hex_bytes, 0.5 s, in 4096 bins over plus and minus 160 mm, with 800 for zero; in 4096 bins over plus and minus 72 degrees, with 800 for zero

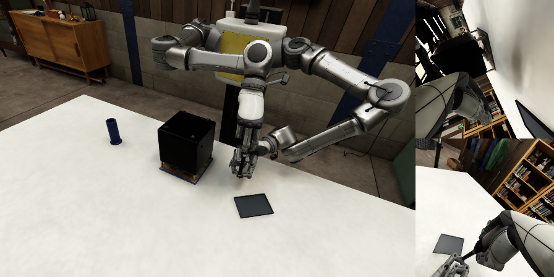R 143 375 467, -1 100 1, -18 0 -98, 27, tips 15 27 134, 26 69 135, 7 70 135, -12 47 60. L 143 517 468, -33 27 -90, 94 4 -33, 0, tips 19 -45 122, 20 -56 123, 7 -48 70, -11 -46 62. Base. Camera 599, 4 62 79, 100 -7 0

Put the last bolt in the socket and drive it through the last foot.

80480E81A800800800E268008008007FC80C80C800800800800800800800800800800800800FFF800800800800800800800800800800800800800800800
